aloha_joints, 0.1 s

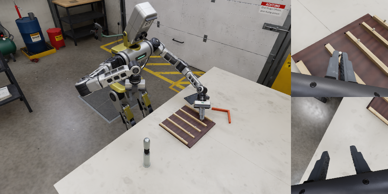R joints 102 72 -76 123 -72 108 -76, 328 -291 308, 0 0 -100, 76 65 0, 44. L joints 51 25 -58 61 -91 38 -48, 626 77 54, 46 -65 -60, -82 -57 -2, 6. Torso joints 400. Base. Camera 929 -897 1011, -51 59 -63, 76 65 0
[0.882, 0.432, -1.005, 1.058, -1.592, 0.668, -0.829, 0.05, 1.778, 1.265, -1.335, 2.155, -1.265, 1.891, -1.324, 0.40, 0.400, 0.000, 0.000, 0.000]

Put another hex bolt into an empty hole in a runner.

[0.878, 0.415, -1.005, 1.032, -1.589, 0.657, -0.847, 0.00, 1.777, 1.265, -1.335, 2.155, -1.264, 1.891, -1.325, 0.40, 0.400, 0.000, 0.000, 0.000]
